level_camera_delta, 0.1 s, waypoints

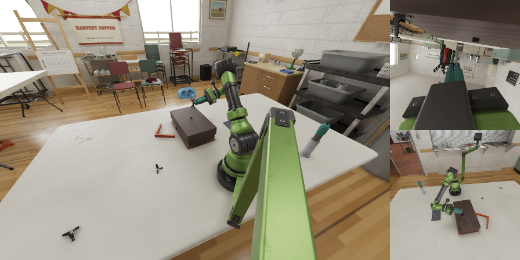R 8 375 792, -92 32 -22, 33 34 -88, 3. Camera 561, 0 60 80, 100 0 0

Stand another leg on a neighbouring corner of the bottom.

R486483504523475493497
